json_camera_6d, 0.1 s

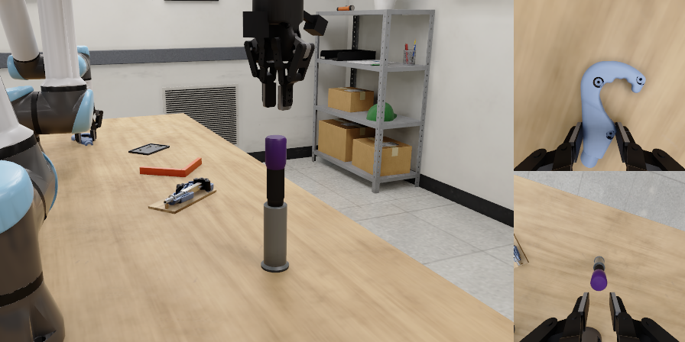R 31 -121 779, 0 96 29, 64 22 -74, 28. L -585 -122 1734, 1 96 29, 71 -21 67, 44. Camera 1163, 0 -96 -29
{"right": {"position": [0.031, -0.121, 0.779], "rotation": [0.769, -0.186, 0.612, 0.640, 0.220, -0.736], "gripper": 0.028}, "left": {"position": [-0.585, -0.122, 1.734], "rotation": [-0.705, -0.198, 0.681, 0.709, -0.207, 0.674], "gripper": 0.044}}

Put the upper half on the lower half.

{"right": {"position": [0.031, -0.121, 0.779], "rotation": [0.769, -0.186, 0.612, 0.640, 0.220, -0.736], "gripper": 0.028}, "left": {"position": [-0.585, -0.124, 1.733], "rotation": [-0.705, -0.198, 0.681, 0.709, -0.209, 0.673], "gripper": 0.034}}
